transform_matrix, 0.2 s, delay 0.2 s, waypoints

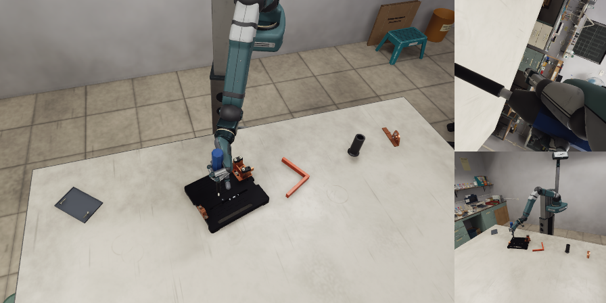R -93 -736 217, -69 -60 -40, 66 -75 1, 0, tips 65 96 79, 21 36 84, 5 27 65. Base. Camera 30 -1312 1047, -6 64 -76, 100 10 0
matrix: 0.305 0.656 -0.691 -0.093 0.254 -0.755 -0.605 -0.736 -0.918 0.009 -0.397 0.217; gripper: 0.000; thumb: 0.065 0.096 0.079; index: 0.021 0.036 0.084; middle: 0.005 0.027 0.065
base: 0.000 0.000 0.000

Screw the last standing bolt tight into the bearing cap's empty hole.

matrix: 0.313 0.645 -0.697 -0.048 0.256 -0.764 -0.592 -0.681 -0.915 0.007 -0.404 0.247; thumb: 0.065 0.095 0.080; index: 0.021 0.036 0.074; middle: 0.005 0.034 0.057
